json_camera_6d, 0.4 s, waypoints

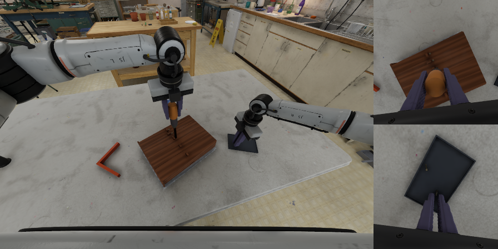R 256 95 647, -5 65 76, 21 75 -63, 9. L -56 -42 501, -6 51 86, 94 -26 22, 37. Base. Head 0 50. Camera 580, 0 -64 -77
{"right": {"position": [0.256, 0.095, 0.647], "rotation": [0.976, -0.130, 0.177, 0.214, 0.749, -0.627], "gripper": 0.009}, "left": {"position": [-0.056, -0.042, 0.501], "rotation": [-0.340, -0.819, 0.463, 0.938, -0.262, 0.225], "gripper": 0.037}, "base": [0.000, 0.000, 0.000], "head": [0.002, 0.872]}

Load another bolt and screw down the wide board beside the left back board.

{"right": {"position": [0.256, 0.100, 0.654], "rotation": [0.975, -0.131, 0.178, 0.215, 0.749, -0.627], "gripper": 0.009}, "left": {"position": [-0.056, -0.038, 0.505], "rotation": [-0.340, -0.816, 0.468, 0.939, -0.264, 0.221], "gripper": 0.027}, "base": [0.000, 0.000, 0.000], "head": [0.002, 0.872]}
